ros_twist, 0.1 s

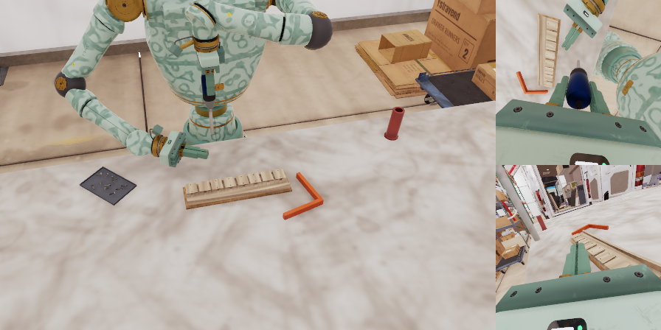R 400 -80 847, 41 91 -5, 91 -41 -1, 2. L 347 -43 1048, 0 0 -100, -100 -1 0, 37. Base. Camera 1365 -165 1711, -71 16 -69, 22 98 0

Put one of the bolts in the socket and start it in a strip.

right_twist: {linear: {x: 0.000, y: 0.000, z: 0.000}, angular: {x: 0.00, y: 0.00, z: 0.00}}
right_gripper: {position: 0.000}
left_twist: {linear: {x: 0.000, y: 0.000, z: 0.000}, angular: {x: 0.00, y: 0.00, z: 0.00}}
left_gripper: {position: 0.027}
cmd_vel: {linear: {x: 0.000, y: 0.000}, angular: {z: 0.00}}
